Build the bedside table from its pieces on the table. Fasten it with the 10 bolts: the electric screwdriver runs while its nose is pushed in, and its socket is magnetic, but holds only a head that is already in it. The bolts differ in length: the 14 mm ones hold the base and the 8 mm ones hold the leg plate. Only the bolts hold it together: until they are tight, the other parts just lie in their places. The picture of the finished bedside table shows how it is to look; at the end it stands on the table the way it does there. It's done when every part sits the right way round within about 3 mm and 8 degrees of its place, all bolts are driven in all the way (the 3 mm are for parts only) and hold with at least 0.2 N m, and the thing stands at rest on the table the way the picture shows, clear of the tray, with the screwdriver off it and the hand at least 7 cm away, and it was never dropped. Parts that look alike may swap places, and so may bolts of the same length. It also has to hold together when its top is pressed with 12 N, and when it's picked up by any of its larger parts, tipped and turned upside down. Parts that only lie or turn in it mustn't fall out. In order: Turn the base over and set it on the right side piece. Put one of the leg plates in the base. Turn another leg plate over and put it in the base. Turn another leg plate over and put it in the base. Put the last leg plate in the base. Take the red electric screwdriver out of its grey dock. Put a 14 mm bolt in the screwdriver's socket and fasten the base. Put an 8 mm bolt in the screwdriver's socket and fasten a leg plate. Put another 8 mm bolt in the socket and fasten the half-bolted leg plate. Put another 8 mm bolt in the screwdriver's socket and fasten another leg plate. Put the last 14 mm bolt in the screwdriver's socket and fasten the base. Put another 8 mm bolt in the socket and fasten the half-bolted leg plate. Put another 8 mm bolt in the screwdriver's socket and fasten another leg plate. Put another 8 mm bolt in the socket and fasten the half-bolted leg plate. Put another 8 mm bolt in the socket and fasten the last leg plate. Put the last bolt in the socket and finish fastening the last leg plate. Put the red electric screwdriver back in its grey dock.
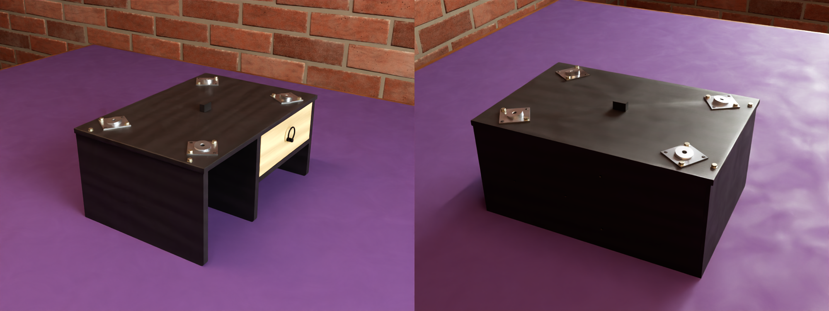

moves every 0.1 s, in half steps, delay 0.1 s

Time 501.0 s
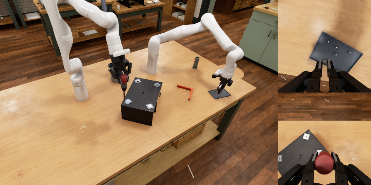C542 R486650440527592472416508446036e394557495 L659719505501600501570499571012e626611567

R499504498 L502512499
L502512499500502500500
R499502498 L501510497
R500502500 L502512499
R500504500 L502512499
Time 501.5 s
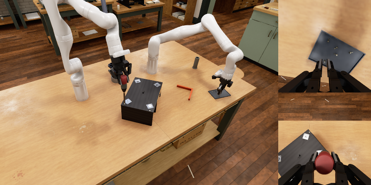C542 R486651440527592472416508446036e395557495 L659722505501600501571499571012e627613566

L502510499
R500502500 L500510500
R500502500 L500512500
R500504500 L500512500
R500504500 L500508500
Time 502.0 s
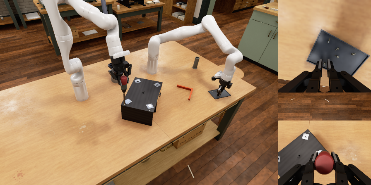C542 R486652439527592472416508446036e395557494 L659725505501600501571499571012e628614566

R501504502 L500504500
R500504500 L500502500500500500488
R500504500
R500506500
R500506500
